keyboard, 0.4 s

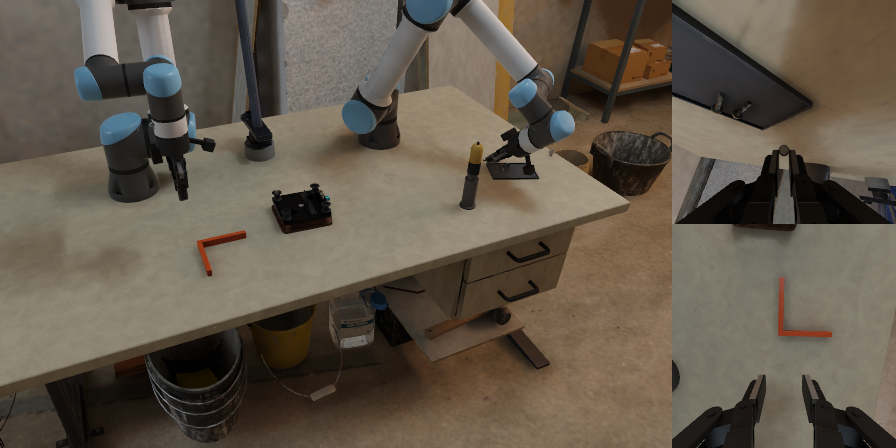R -371 754 1193, 0 100 0, 40 0 -91, 40. L 508 891 1603, -42 69 59, -75 11 -66, 11. Camera 1715, 1 59 81, 100 -1 0

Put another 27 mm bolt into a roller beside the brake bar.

L> a85 r14 s12 k18 e15 j1 x11
